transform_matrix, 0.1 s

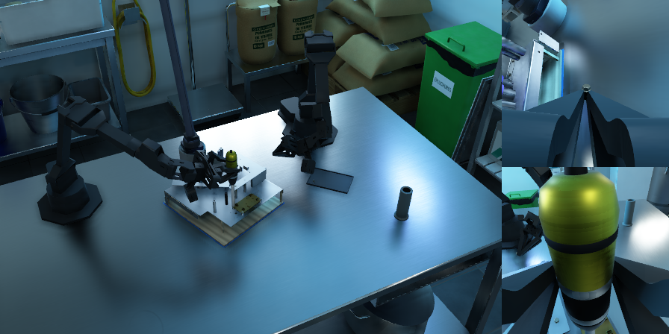R 395 2 231, 2 95 -31, 100 -2 -1, 34. L 211 239 76, -53 -63 -57, -18 74 -65, 2. Camera 1635 -504 1308, -71 32 -63, 42 91 -1
right matrix: 0.012 1.000 0.017 0.395 0.310 -0.020 0.950 0.002 0.951 -0.006 -0.310 0.231; gripper: 0.034
left matrix: -0.830 -0.178 -0.528 0.211 0.241 0.740 -0.628 0.239 0.503 -0.649 -0.571 0.076; gripper: 0.002

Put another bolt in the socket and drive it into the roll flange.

right matrix: 0.010 1.000 0.017 0.395 0.311 -0.019 0.950 0.002 0.950 -0.005 -0.311 0.231; gripper: 0.029
left matrix: -0.741 -0.414 -0.529 0.210 0.099 0.712 -0.695 0.226 0.665 -0.567 -0.486 0.088; gripper: 0.000
